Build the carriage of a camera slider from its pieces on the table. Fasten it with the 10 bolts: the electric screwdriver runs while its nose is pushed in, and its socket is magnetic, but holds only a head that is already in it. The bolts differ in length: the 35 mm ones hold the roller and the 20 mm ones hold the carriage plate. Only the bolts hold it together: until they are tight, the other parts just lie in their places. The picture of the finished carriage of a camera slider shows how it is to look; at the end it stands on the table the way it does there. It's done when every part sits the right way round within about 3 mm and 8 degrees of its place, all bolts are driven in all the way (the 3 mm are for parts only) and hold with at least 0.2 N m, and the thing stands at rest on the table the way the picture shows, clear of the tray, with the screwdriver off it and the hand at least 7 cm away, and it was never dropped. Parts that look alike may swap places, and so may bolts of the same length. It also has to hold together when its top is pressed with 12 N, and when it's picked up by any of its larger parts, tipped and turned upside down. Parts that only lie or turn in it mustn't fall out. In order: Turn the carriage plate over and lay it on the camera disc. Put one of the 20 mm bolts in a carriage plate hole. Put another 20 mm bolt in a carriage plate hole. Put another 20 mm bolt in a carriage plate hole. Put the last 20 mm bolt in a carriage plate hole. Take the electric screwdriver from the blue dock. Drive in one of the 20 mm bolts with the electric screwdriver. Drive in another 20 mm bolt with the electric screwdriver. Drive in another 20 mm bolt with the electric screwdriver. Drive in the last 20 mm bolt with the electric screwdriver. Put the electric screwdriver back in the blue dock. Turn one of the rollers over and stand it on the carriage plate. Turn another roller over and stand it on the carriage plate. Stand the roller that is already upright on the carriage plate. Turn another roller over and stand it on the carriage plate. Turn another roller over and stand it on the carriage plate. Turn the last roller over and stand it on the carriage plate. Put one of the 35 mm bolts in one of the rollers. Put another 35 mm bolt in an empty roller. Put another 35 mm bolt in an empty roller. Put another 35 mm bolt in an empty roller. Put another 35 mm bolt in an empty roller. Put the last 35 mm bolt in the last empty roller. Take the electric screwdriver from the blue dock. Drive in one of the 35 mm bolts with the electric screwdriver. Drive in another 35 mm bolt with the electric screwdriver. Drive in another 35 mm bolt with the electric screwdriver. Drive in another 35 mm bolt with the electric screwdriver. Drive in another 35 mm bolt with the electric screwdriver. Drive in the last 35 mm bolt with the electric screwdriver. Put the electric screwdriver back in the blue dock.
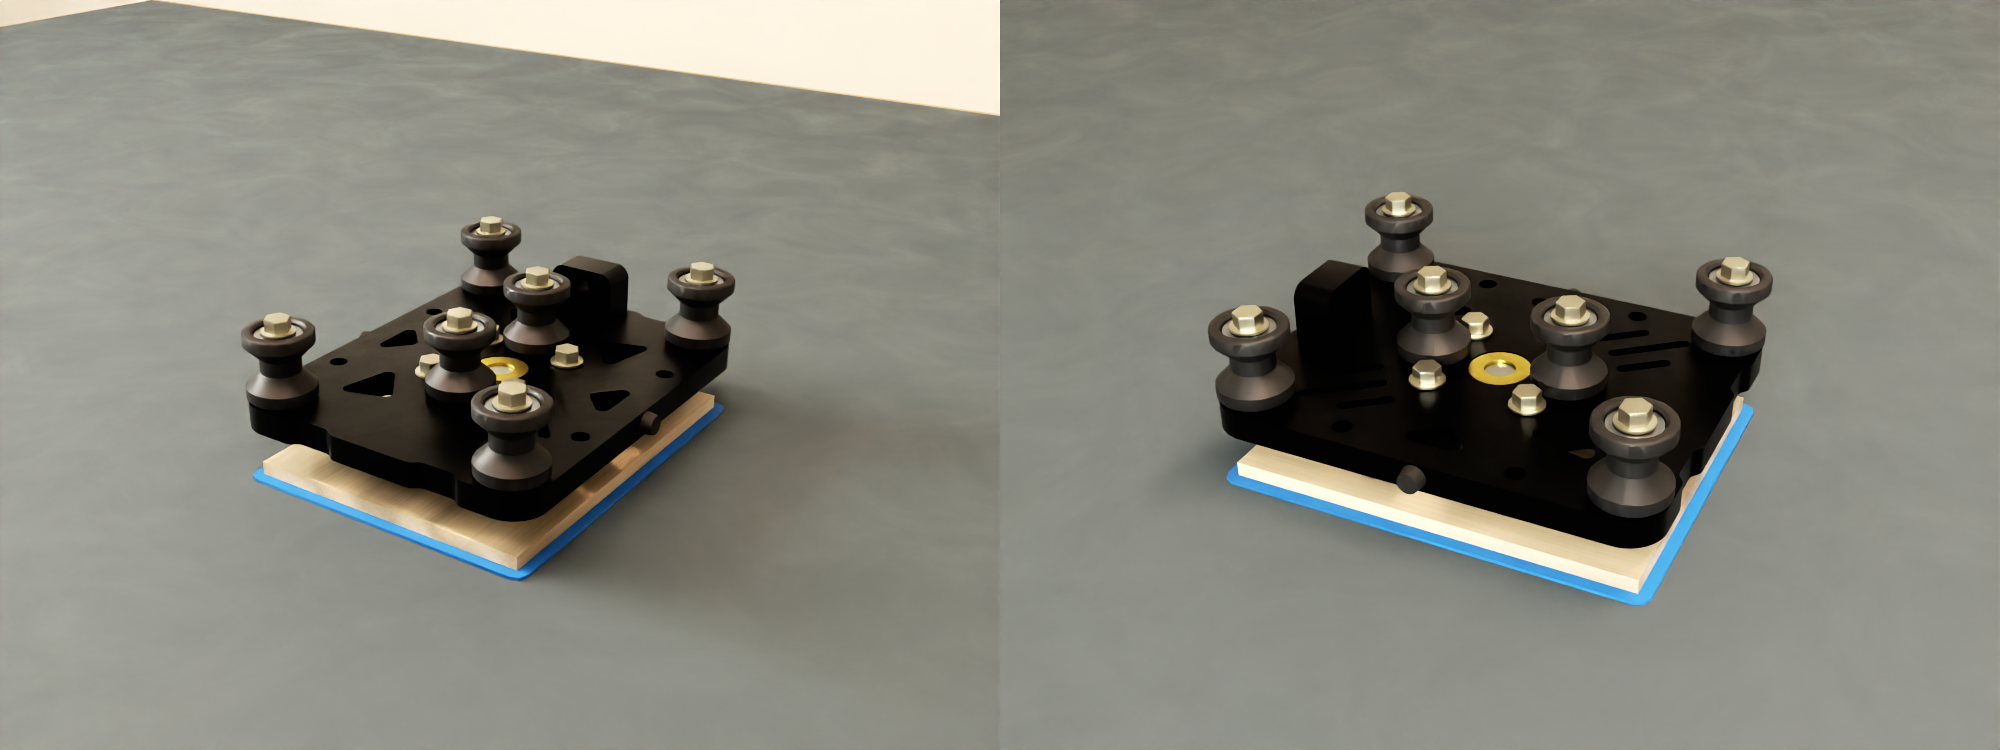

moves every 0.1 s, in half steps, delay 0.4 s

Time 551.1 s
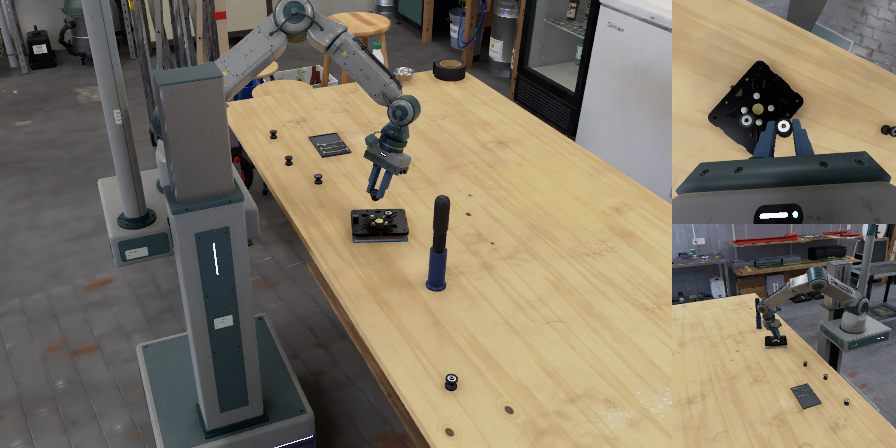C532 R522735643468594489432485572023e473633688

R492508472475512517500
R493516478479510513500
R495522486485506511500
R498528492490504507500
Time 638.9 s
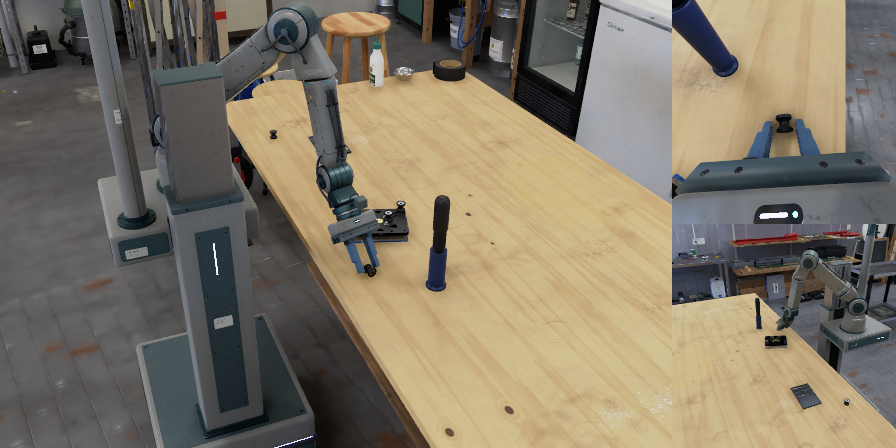C532 R518751588531579448414500449033e474621635

R498500500
hold
hold
hold
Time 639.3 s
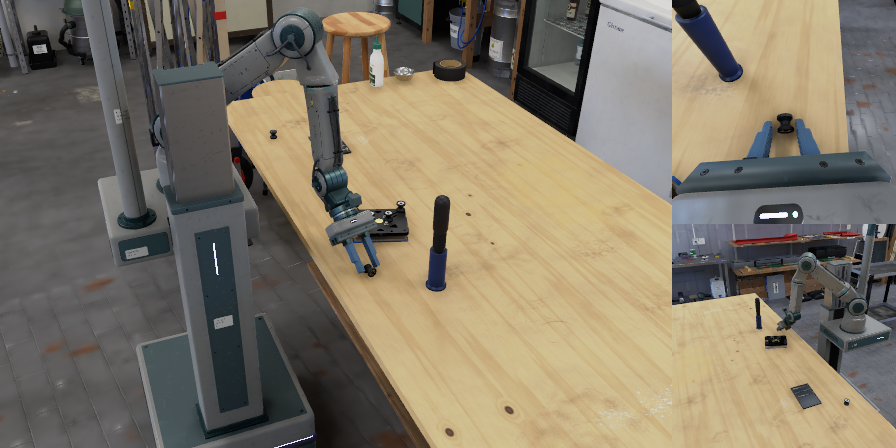C532 R518751589536572441414501449033e477624635

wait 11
R500500498500498500500
hold
R500502498500498500500
hold
hold
hold
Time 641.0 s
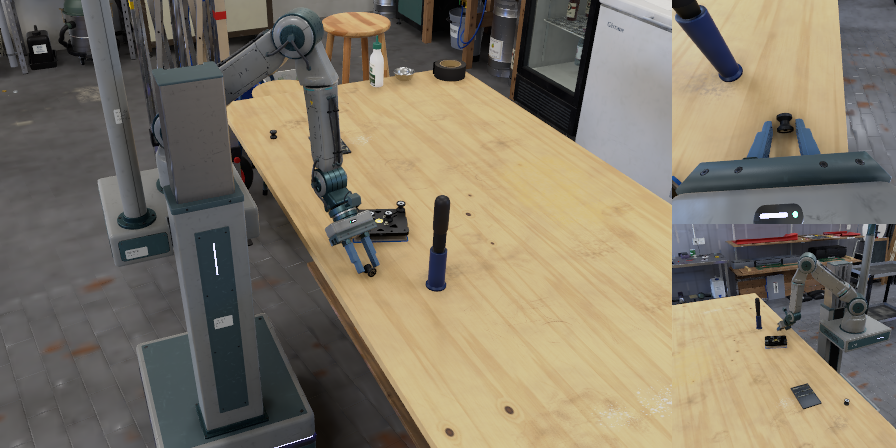C532 R518751589537572441414501448033e477624635

R500500498500498500467
hold
hold
hold
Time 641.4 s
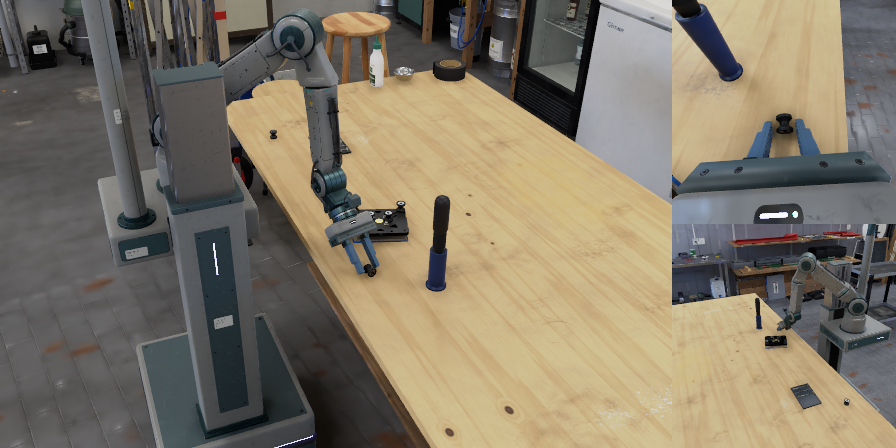C532 R518752588537572441415501448033e477624634

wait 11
R500496500
R500490500
R498482502
R498474504502500502500
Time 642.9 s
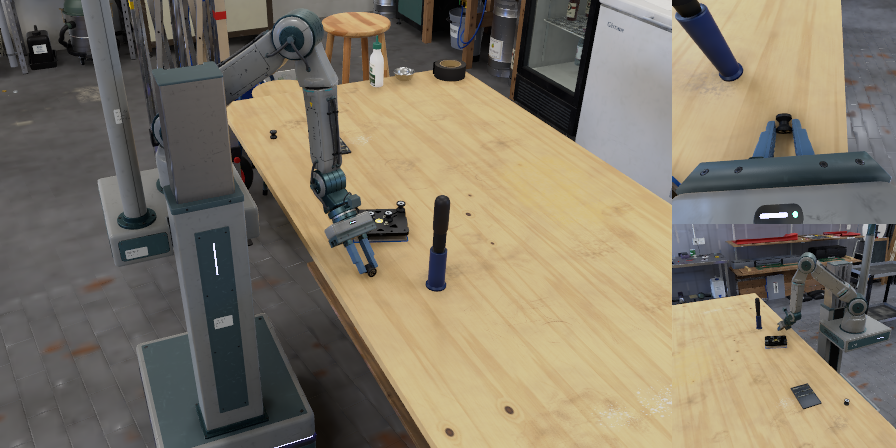C532 R518752588538572442415501447023e477624634

R498468506504498506500
R499466512509496514500
R495470518515496519500
R493476524519494523500
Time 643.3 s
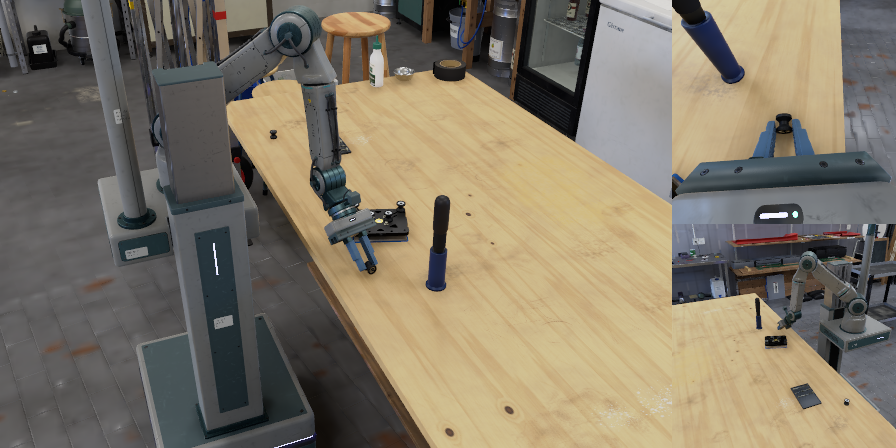C532 R518749588537572442415501447023e476622634

R493484526521492525500
R495490526523492525500
R499490526521492523500
R499488526521492523500e522538611
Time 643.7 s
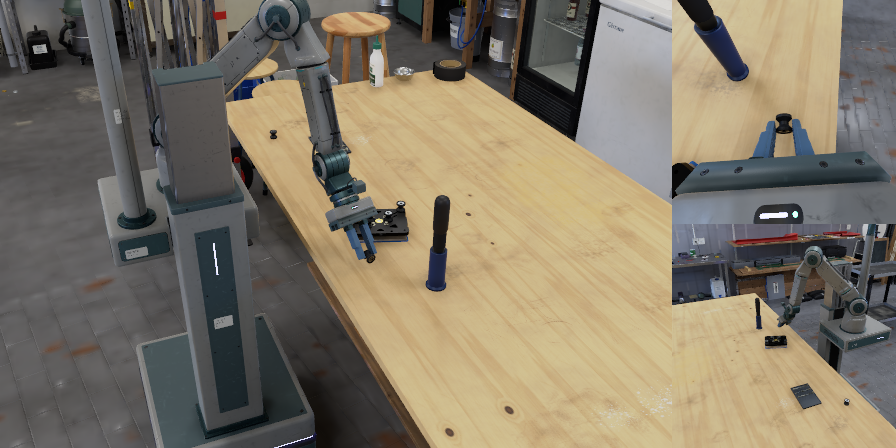C532 R517743591531580449417497445023e470615639

R498486528521492525500
R491488527524492529500
R492490529526490529500
R492492529526490531500
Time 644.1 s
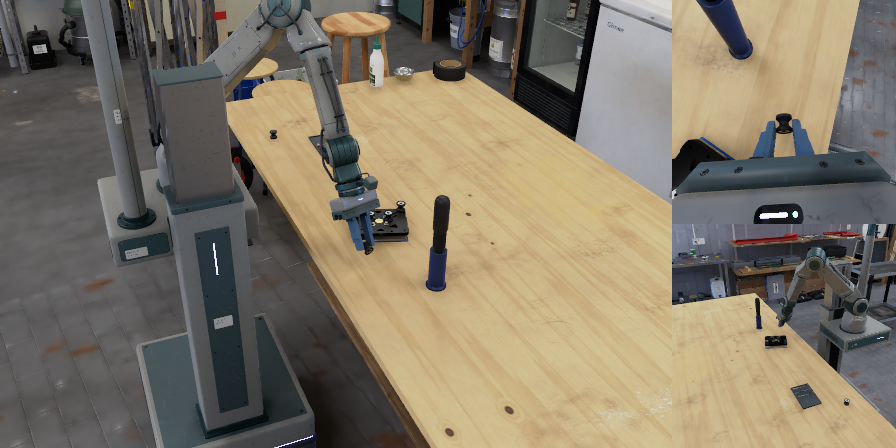C532 R516741597519591464422492439023e469615657

R491492527526490531500
R494492528526492529500
R494492530526492529500
R496494530526490529500
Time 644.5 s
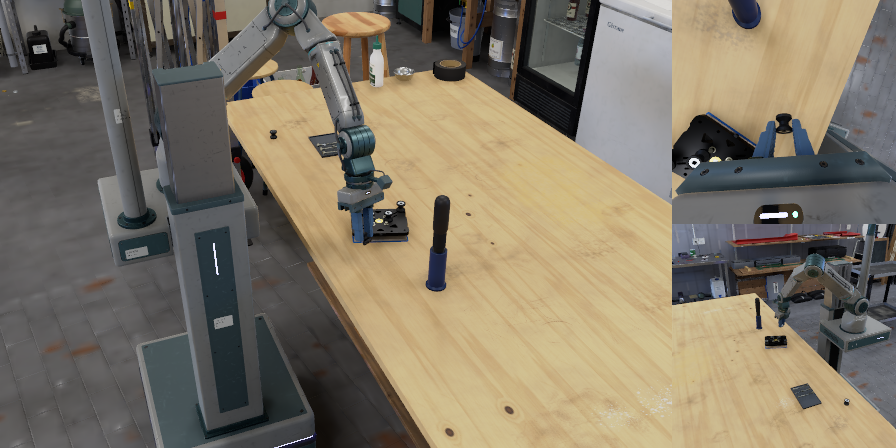C532 R515738603502598481428488432023e472621668

R496494530526490529500
R494494530526490529500
R494494530526490529500
R494496530526490529500
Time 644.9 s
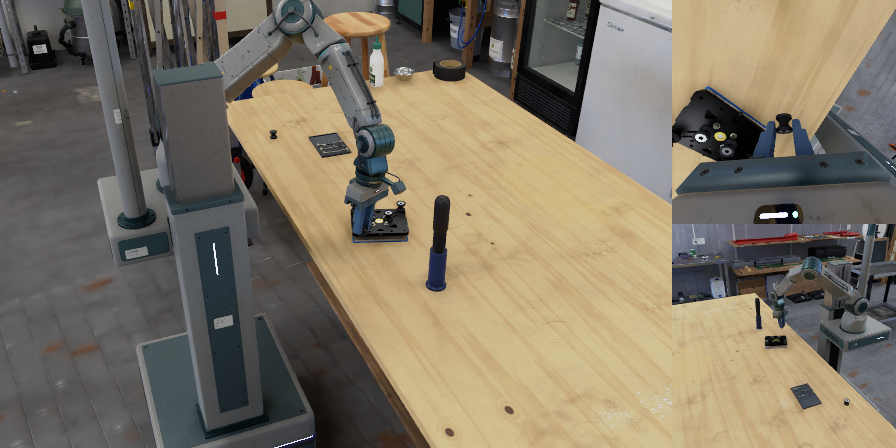C532 R513737610482598498435487425023e476624665

R494496528526492529500e529542478
R494498528526492529500
R494500528526490529500
R495506526521492525500
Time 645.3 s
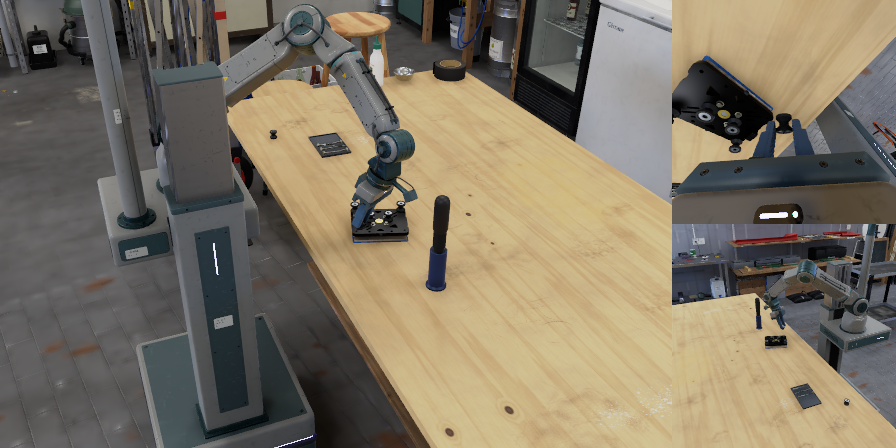C532 R512736617461591514444488418023e481630660

R497514522517494521500
R497522516513496515500
R498528508509498510500
R498526504
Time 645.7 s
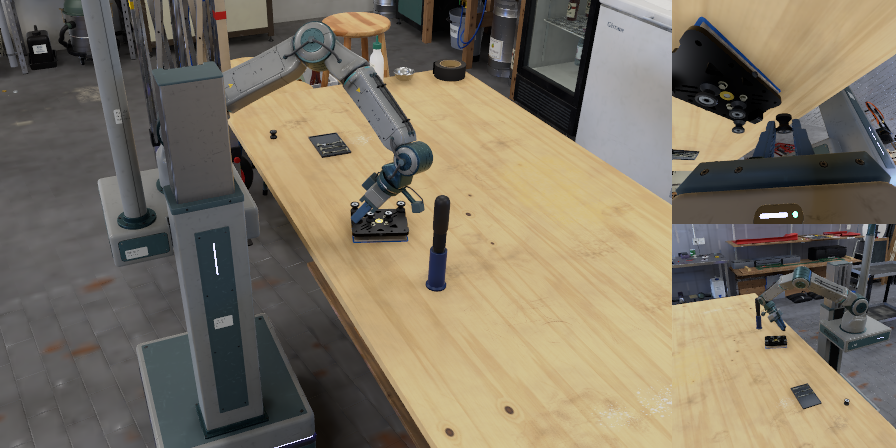C532 R510735622444580524451492413023e487638656

R500520502
R500512500
hold
R500500500
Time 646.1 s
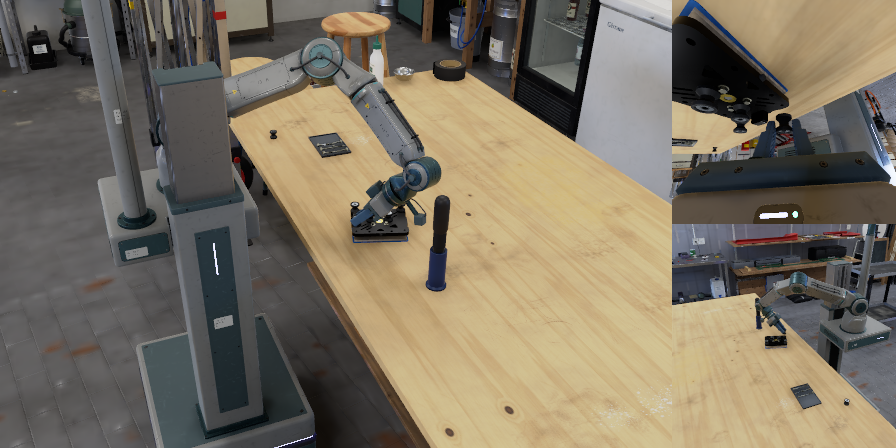C532 R509740626434569530454495411023e491647653

hold
hold
hold
hold
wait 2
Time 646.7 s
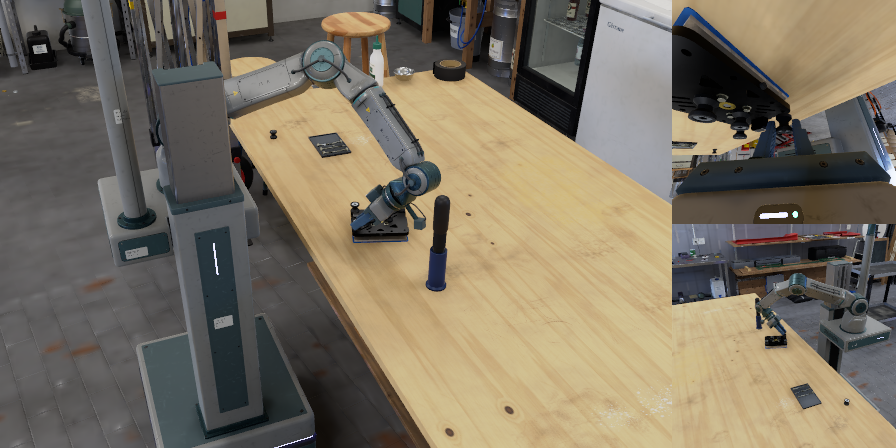C532 R509742626435570530454495411023e492648652

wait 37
R500502500502498500500
R500504500504498498500
R500506500504500498500
R500506500504502498500
R500506500
hold
hold
hold
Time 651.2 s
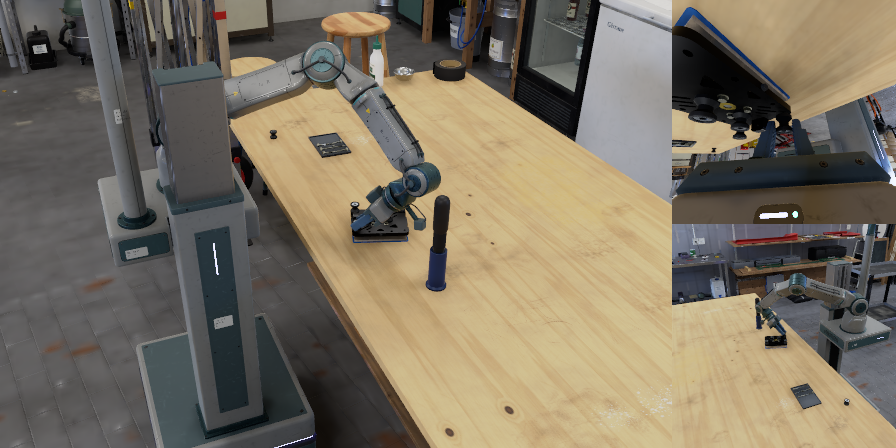C532 R510743626435570531455497411023e492649652

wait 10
R500500500500500500514
R500500500500500500507
hold
hold
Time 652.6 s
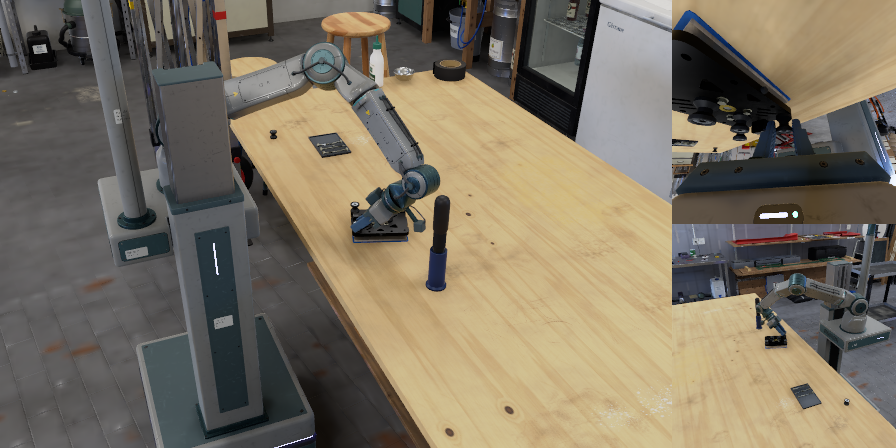C532 R510744626436570532454498411023e492649651

hold
hold
hold
hold
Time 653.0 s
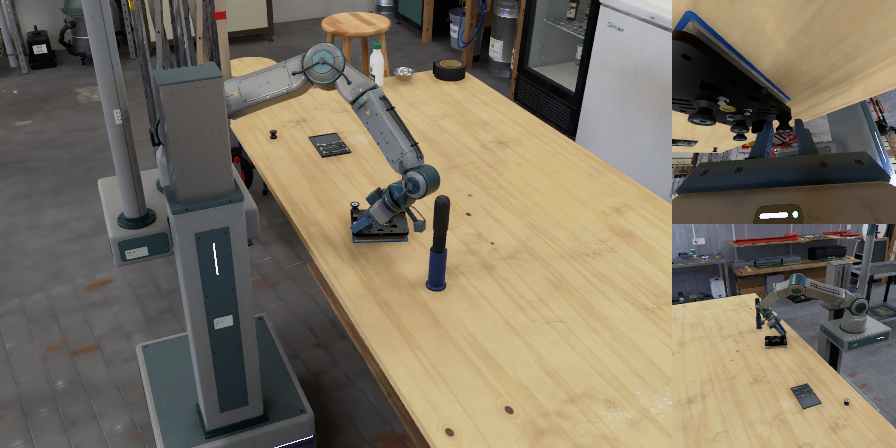C532 R510744626436570532454498411030e492649651

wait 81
R498494500
R498486502
R498474506
R497468514
R492466533
R487468553500502500500
R482476577500504500500
R479482593500504500500
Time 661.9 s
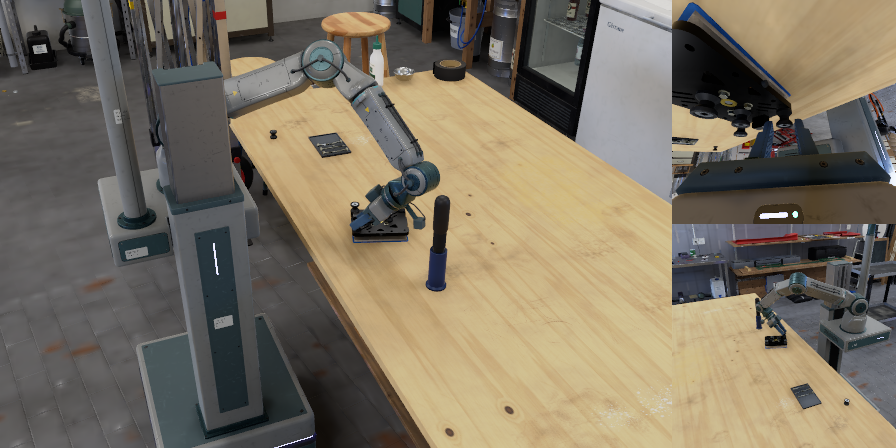C532 R509741626436570532454498411030e491647652

R478486601500504502500
R476488603500506502504
R474492604500506500500e467472560
R470496604500504500500
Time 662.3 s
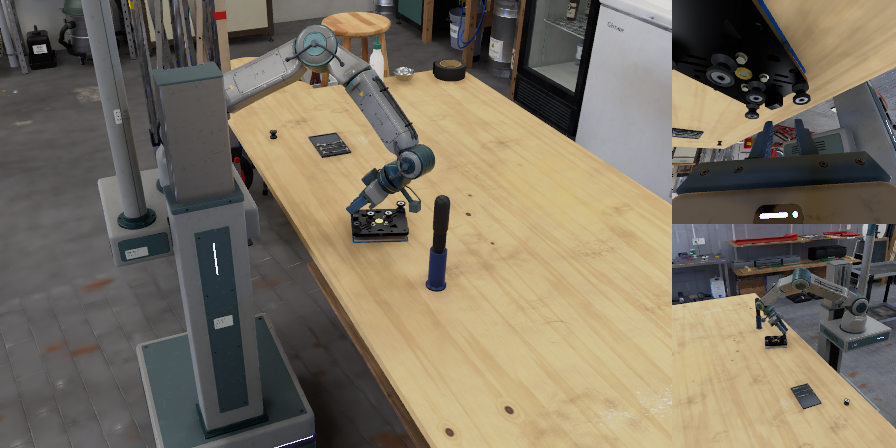C532 R507735637436570533453498412030e487639658

R466498602500504500500
R465500600500506500500
R465500600
R466500602500504502500
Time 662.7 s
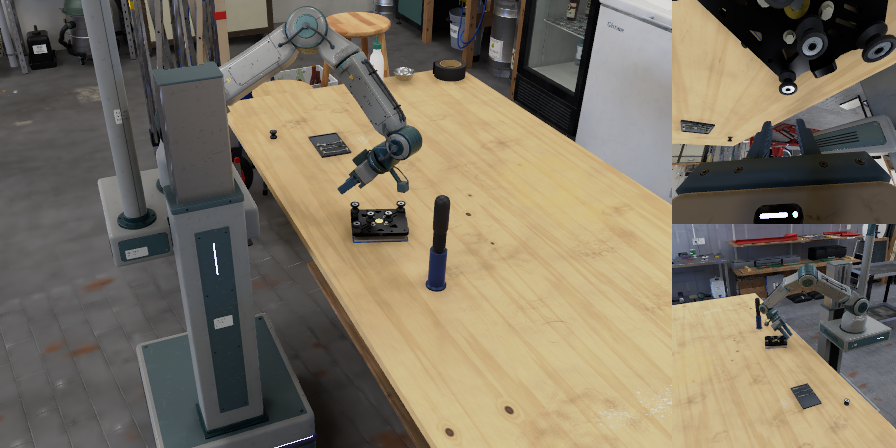C532 R502732658437570535450498414034e480632671

R465500600500504500500
R463500598500506500500
R459502598500506500500
R455504599
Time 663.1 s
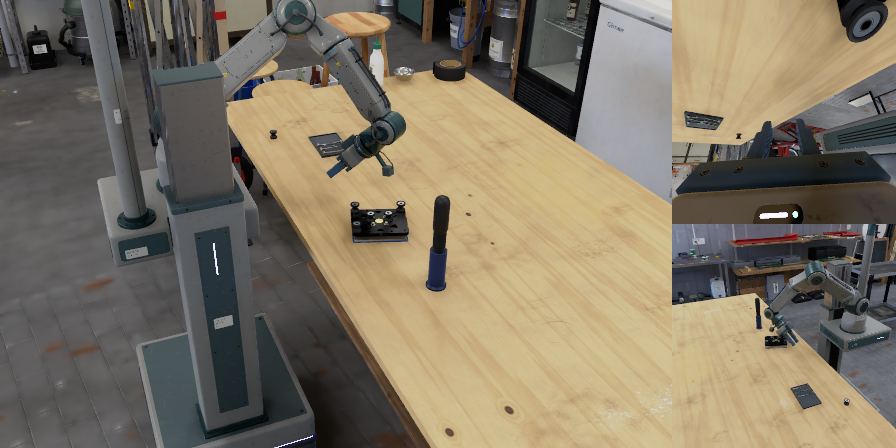C532 R495732679438570537447498415034e472627681

R451504595500504500500
R447502593500506500500
R445504591500506500500e456490536
R443504591500506500500
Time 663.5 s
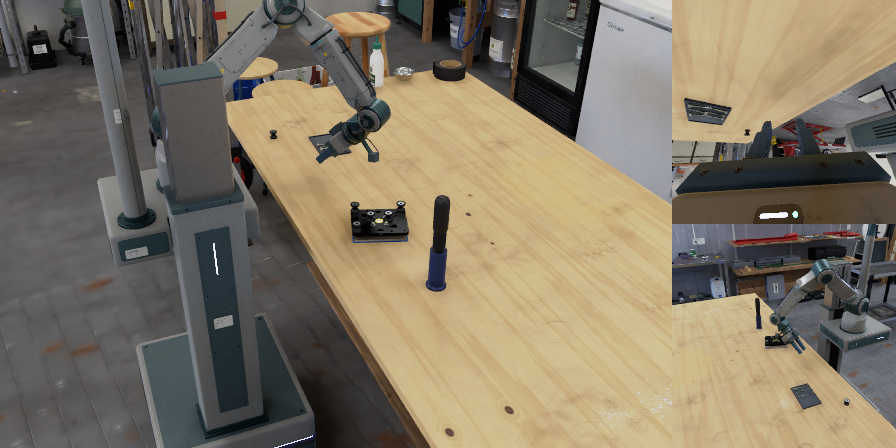C532 R487733700439570539444497417034e464623689

R443506591500506500500
R443506589500506500500
R445508591
R445508591500504500500
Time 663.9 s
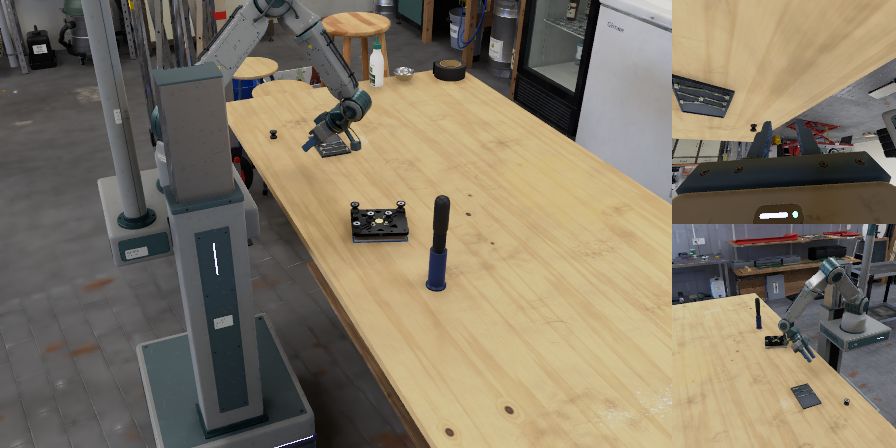C532 R477734720441570540441497419034e456621697

R449510593500506500500
R451512595500506500500
R455516597500506500500
R459518594500506500500
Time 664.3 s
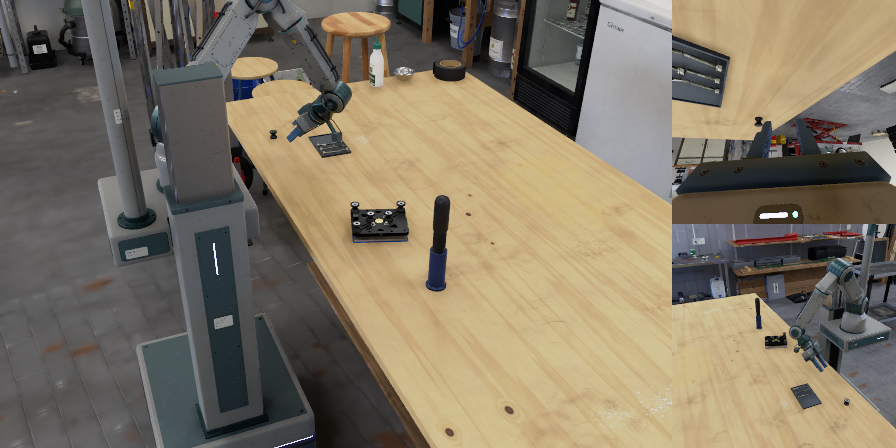C532 R465735739442570542439497421034e447619703

R463518588
R468520578502504500500
R477524559e484528531
R486524539500504500500
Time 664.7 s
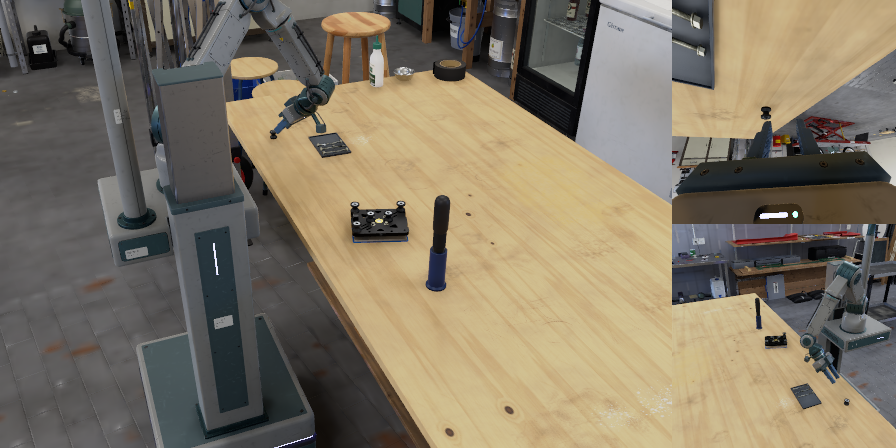C532 R454738759443570544436496424034e440622710

R491520519
R496514506
R500508500
hold
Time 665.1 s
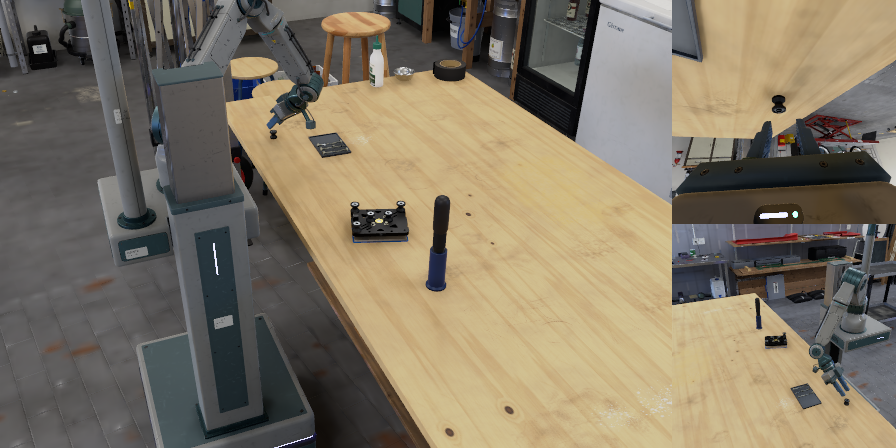C532 R448742775444569546434496425034e436627717

hold
hold
hold
hold
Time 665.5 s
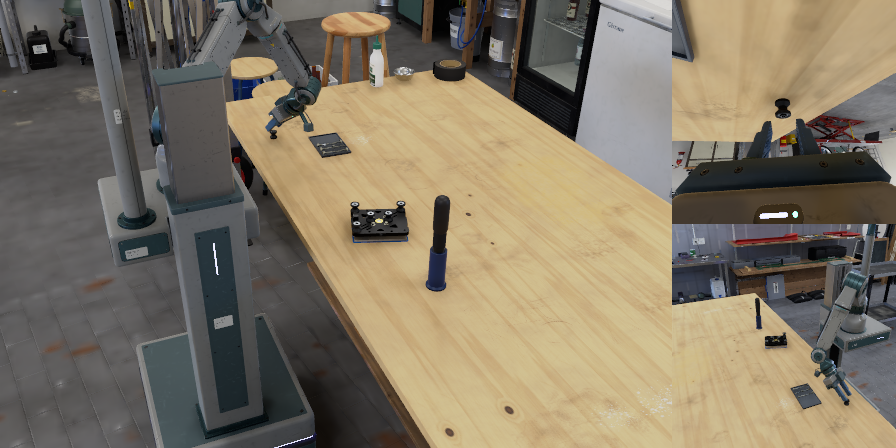C532 R447745777445570546433496426034e436630719

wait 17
R500502500
R500506500
R500512500
R500516500
R500520500
R500518500
R500516498
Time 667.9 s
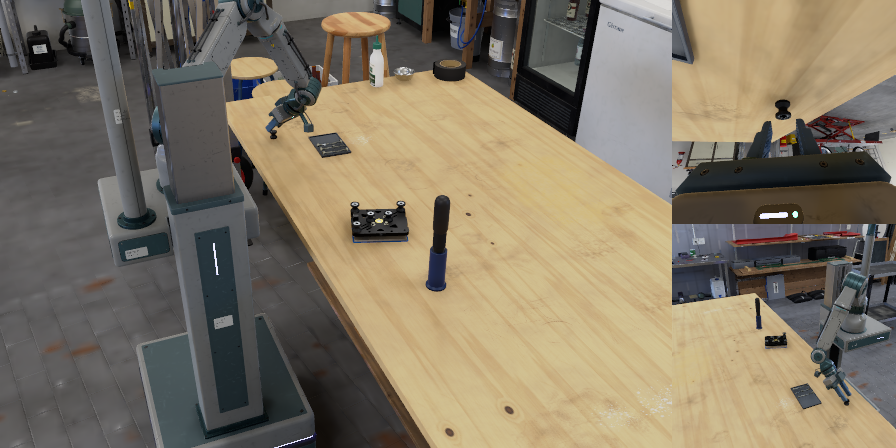C532 R447746777445570546433496426034e436630719

R502510498
R502506500
hold
hold
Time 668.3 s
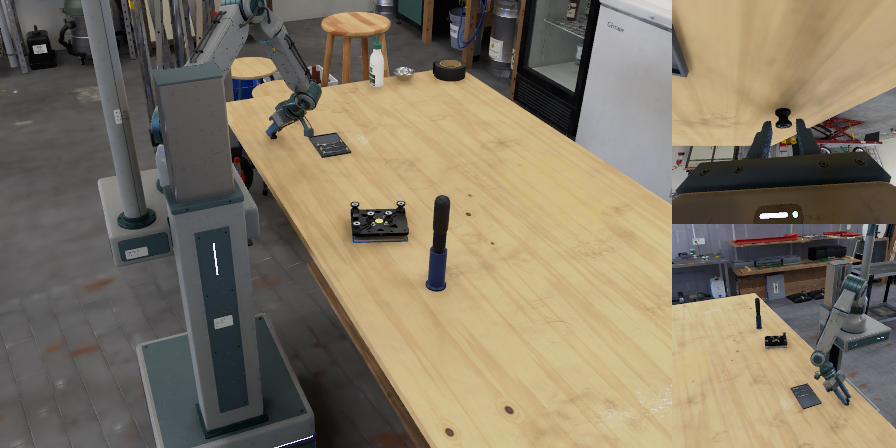C532 R447750777445569546433496426034e437633721

R500498500500500500466
hold
hold
hold
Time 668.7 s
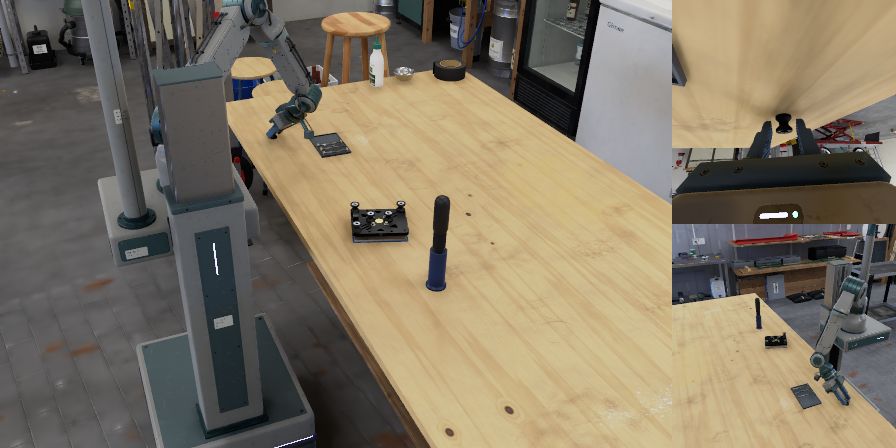C532 R447751777445569546433496426034e438634721

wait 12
R500498500
R500492500
R502482498
R502474492498500498500
R505468482494502496500
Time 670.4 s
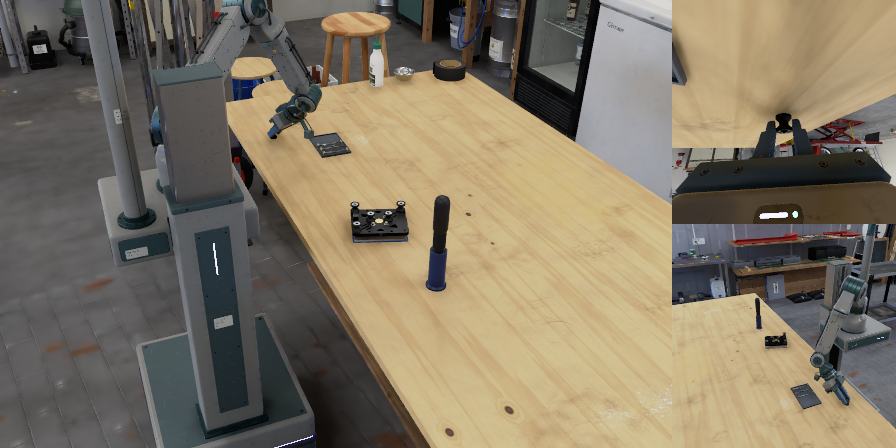C532 R447751777445569546433496426023e438634721

R510466467488504493500
R519470449481506489500
R524476433475506483500
R530482422471508482500
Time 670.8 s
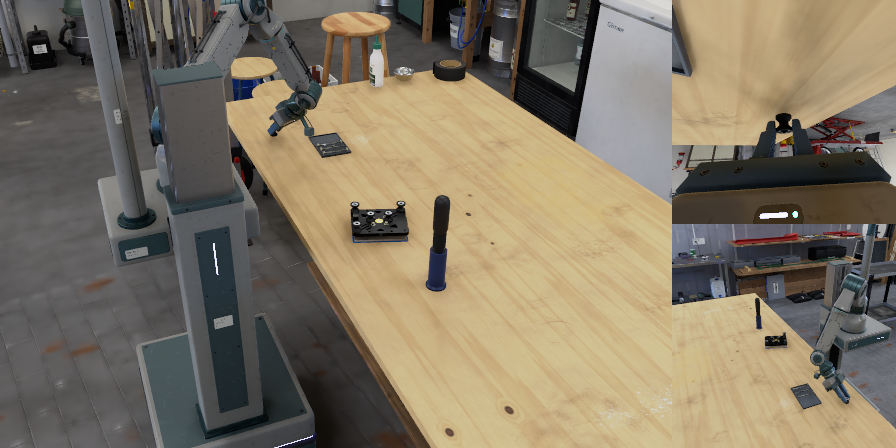C532 R447748777445570546433496426023e437631720

R530486418469508480500
R529490416469510480500
R530494418469510480500
R532498418467508480500
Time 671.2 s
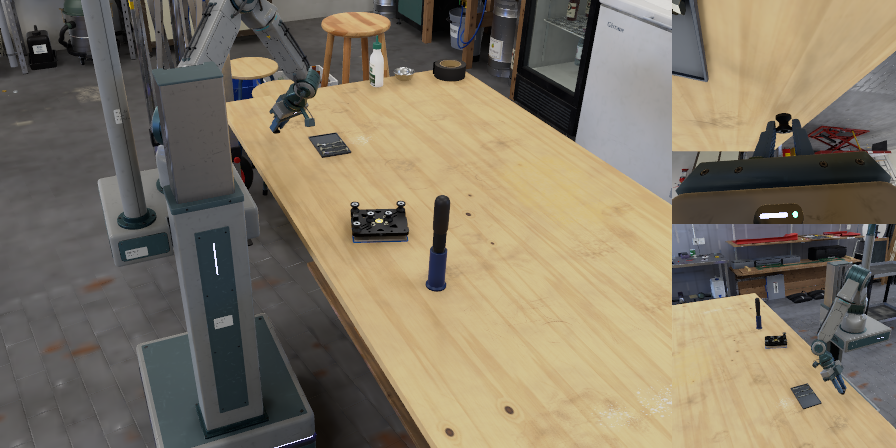C532 R451742767453579539429493430023e431622715

R531502416467508480500
R531500416467510480500
R531498416469510478500
R531500416469508478500e455508518
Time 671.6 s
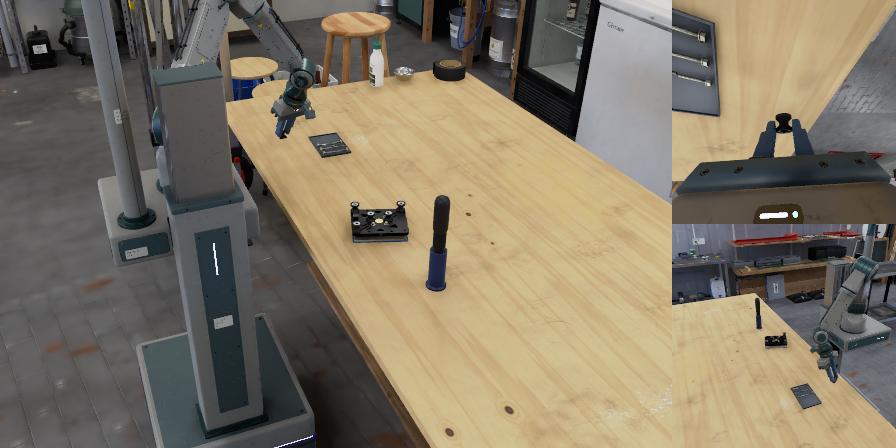C532 R458740749467592524423489437023e423615711

R529502414467508480500
R529502416467510480500
R529504416467510480500
R531506416469510480500
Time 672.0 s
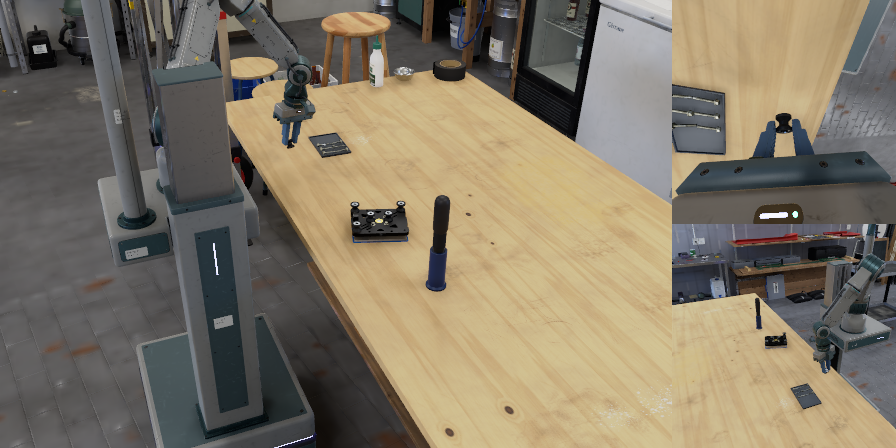C532 R465739731482598504417487445023e416613711

R531508416467508478500
R531510416467508478500
R529510416469510480500
R531512416469510480500
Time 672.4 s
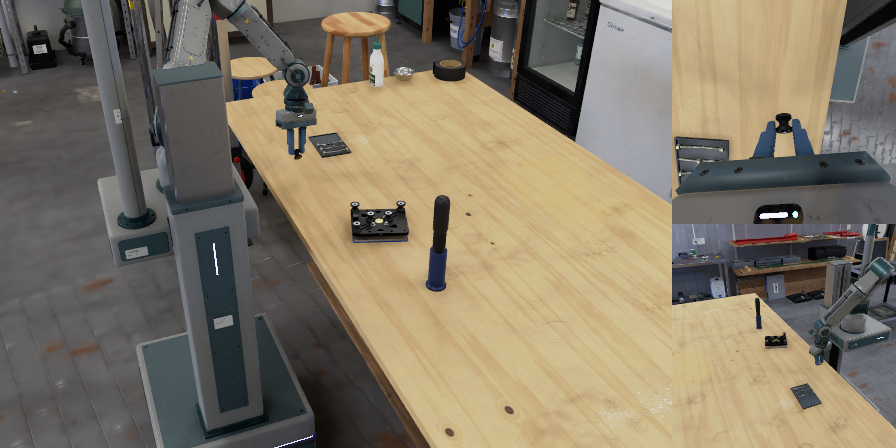C532 R471739714496598482412488454023e408617717

R533516416469510480500
R532518420469508480500
R528520424471508482500
R523522437475506483500
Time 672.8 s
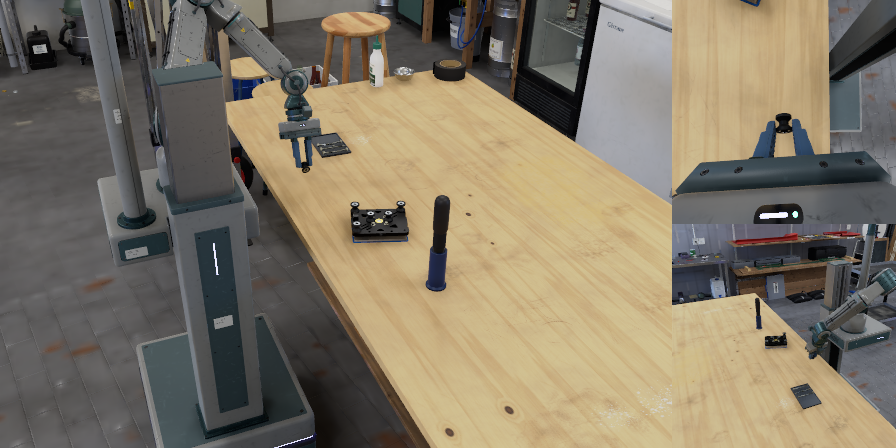C532 R477741696508592461408492462023e403628725

R515526453483504489500
R510526469490504493500
R505526486
R502522496498500498500
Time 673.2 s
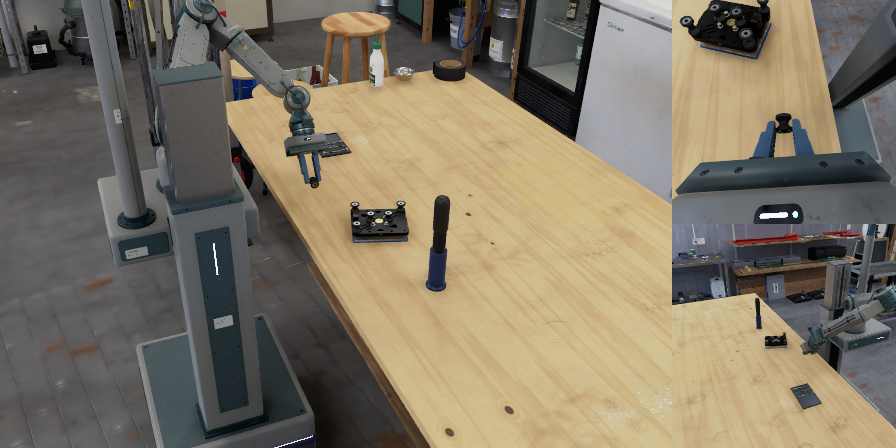C532 R483744681516581444405497469023e402645735

R500514500
R500508500
hold
hold
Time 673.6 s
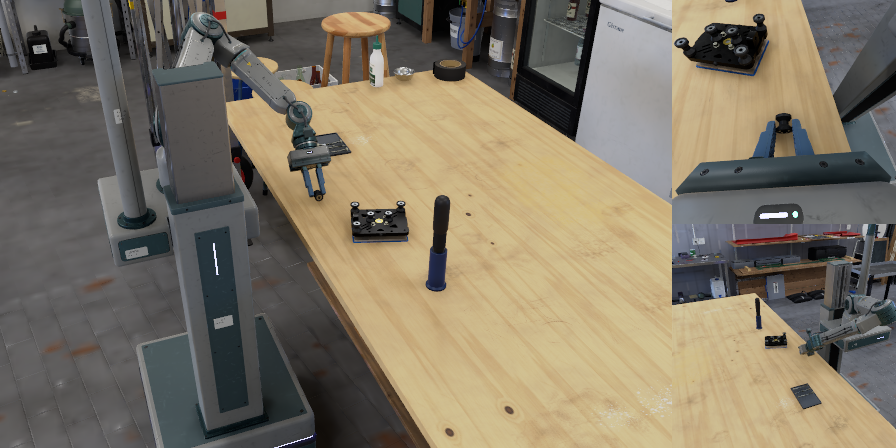C532 R487749671519573434404501473023e404657739

hold
hold
hold
hold
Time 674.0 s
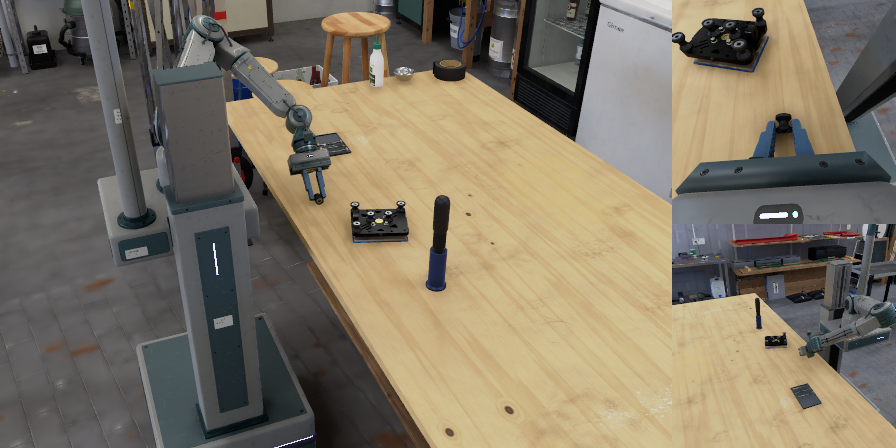C532 R487752671520572434404501472023e405659739

R500500500500500500514
R500500500500500500510
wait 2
R500500498502500502500
R500500500506500502500
R500500500512500503500
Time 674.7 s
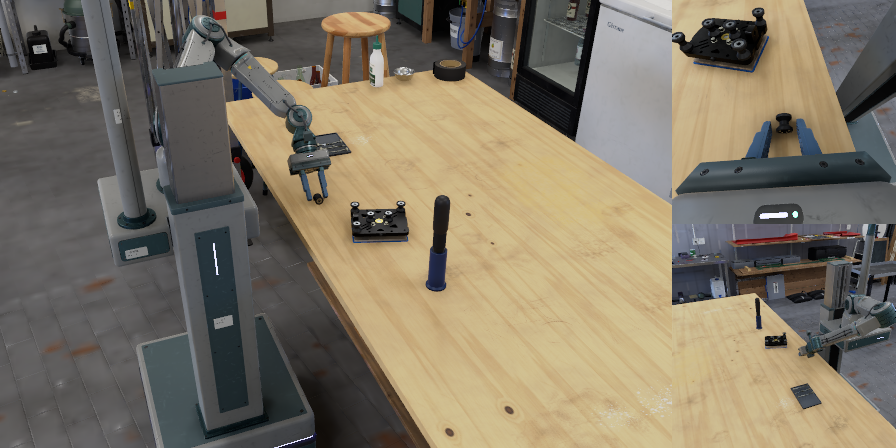C532 R487752671520572434404501472035e405659739

R500500500520500507500
R502500498527500509500
R502500498533500510500
R500500500537500512500
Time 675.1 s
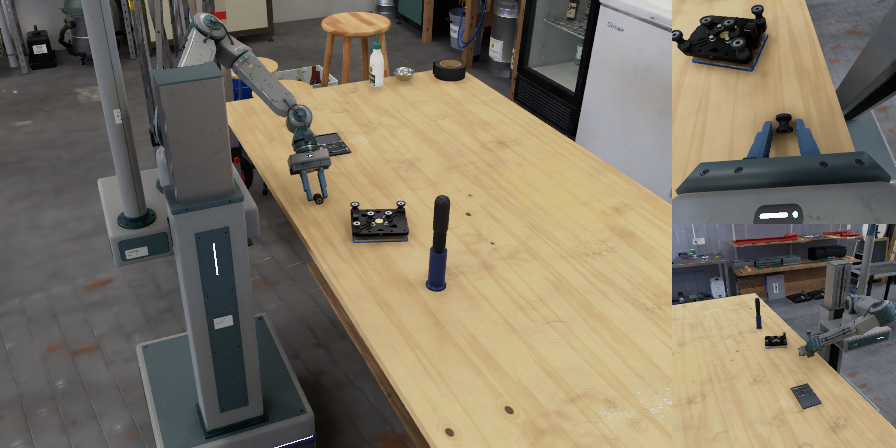C532 R487752671519574436404501472033e406657739

R500500498539500514500
R500500498539500514500
R500498498537500512500
R500498500537500512500
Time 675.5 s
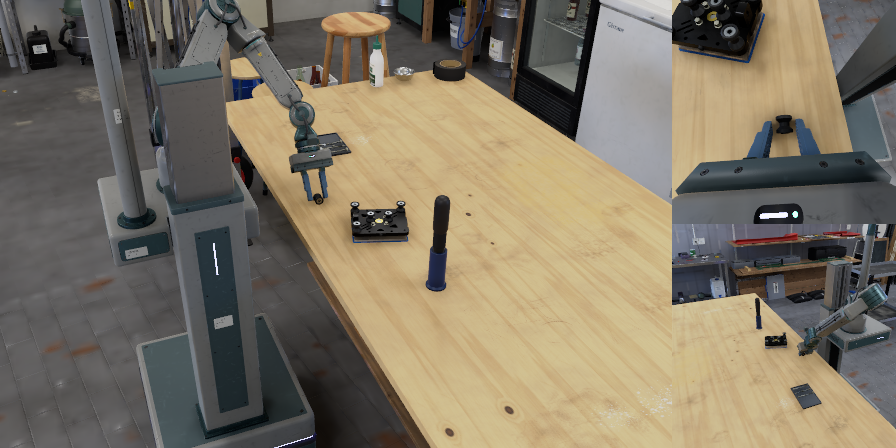C532 R487752671514587452404500472033e418640731

R500498500539500514500
R502498500539502514500
R502498498539502512500
R500500500539500512500
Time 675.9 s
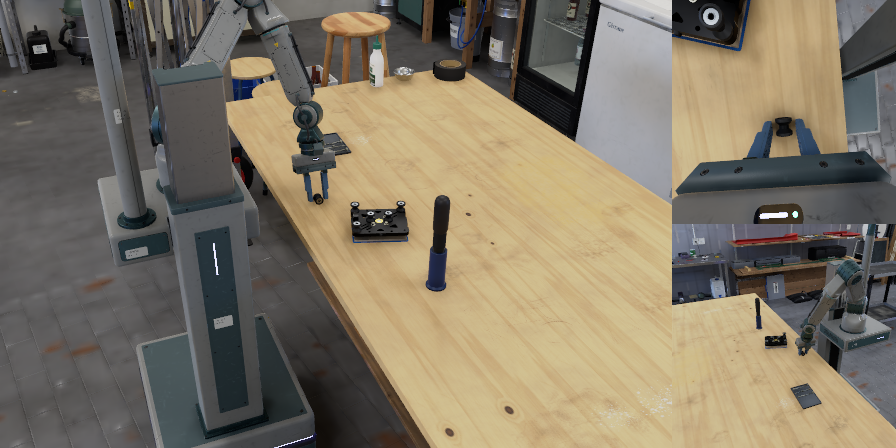C532 R487752671507596474404499472033e439619709

R500500498539500514500
R500500500539500514500
R500500500539500512500
R500500500539500512500
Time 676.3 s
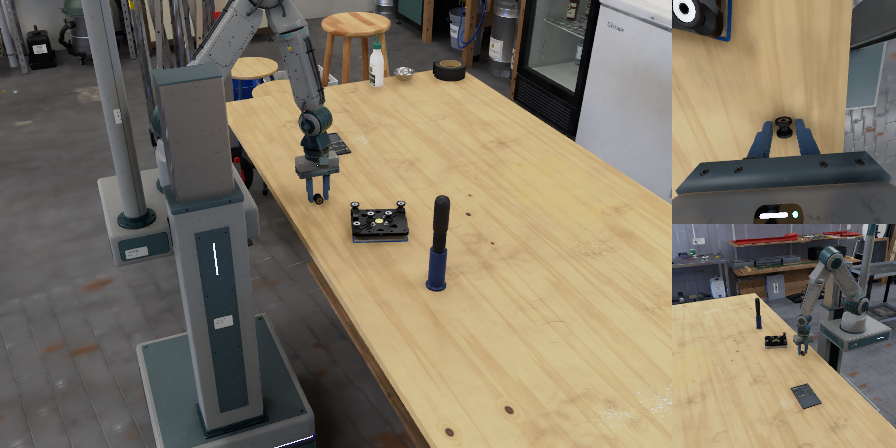C532 R487752671497600504404498472033e455610681

R500500498539500514500
R500502500539500514500
R500502498539500514500
R500500498537500512500
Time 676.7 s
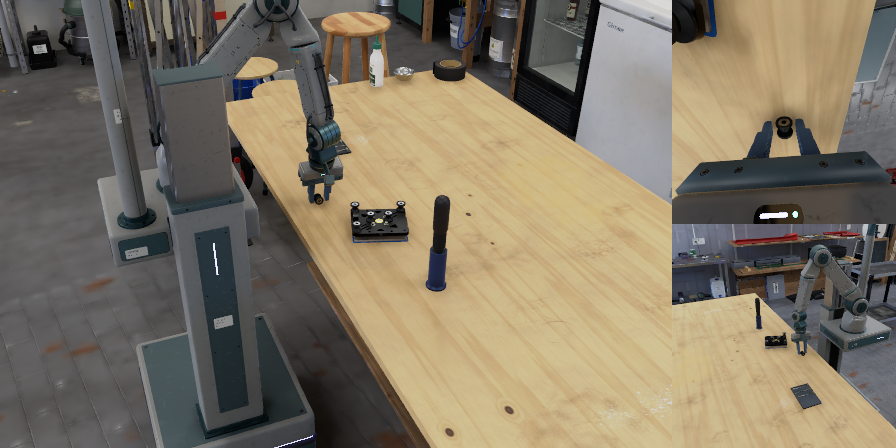C532 R487752671489596527404497471033e464610659

R500500500533500510500
R498500500525500509500
R500500500516500507500
R500500500510500503500
